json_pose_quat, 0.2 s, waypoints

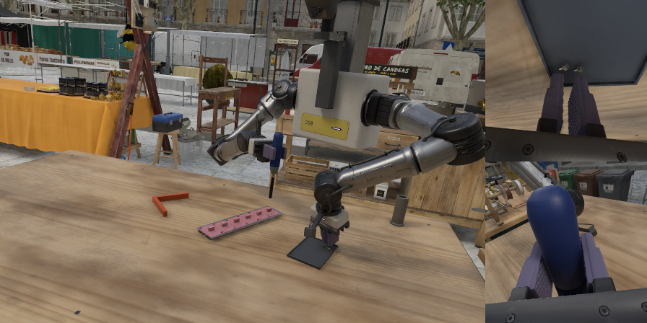R 411 46 234, 26 96 2, 96 -26 2, 31. L 407 270 34, -31 4 -95, -13 -99 0, 10. Base. Camera 1240 689 501, -69 -66 -28, -71 70 9
{"right": {"position": [0.411, 0.046, 0.234], "rotation": [0.428, -0.554, -0.430, -0.570], "gripper": 0.031}, "left": {"position": [0.407, 0.270, 0.034], "rotation": [0.008, -0.986, 0.063, 0.156], "gripper": 0.010}, "base": [0.000, 0.000, 0.000]}

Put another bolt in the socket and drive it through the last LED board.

{"right": {"position": [0.411, 0.046, 0.237], "gripper": 0.000}, "left": {"position": [0.408, 0.270, 0.035], "rotation": [0.009, -0.986, 0.062, 0.157]}}
